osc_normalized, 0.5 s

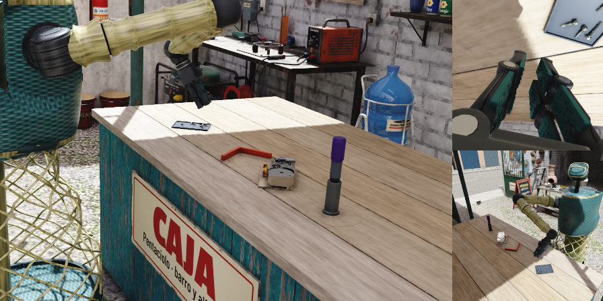R 697 46 123, 40 -32 -86, 62 78 0, 17. Base. Camera -347 -1968 643, 48 83 -30, 87 -48 6

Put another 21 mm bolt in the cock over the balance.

[0.021, 0.446, -0.132, -0.301, -0.300, -0.379, 0.69, 0.000, 0.000, 0.000]
